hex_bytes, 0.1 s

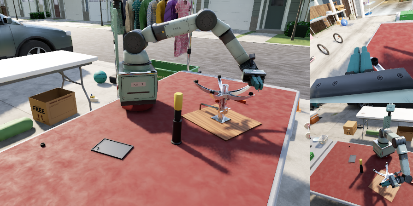R 462 314 929, -12 17 -98, -99 0 12, 6. Camera 548, 0 40 92, 100 -1 0

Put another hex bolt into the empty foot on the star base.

800813802800800800FF6
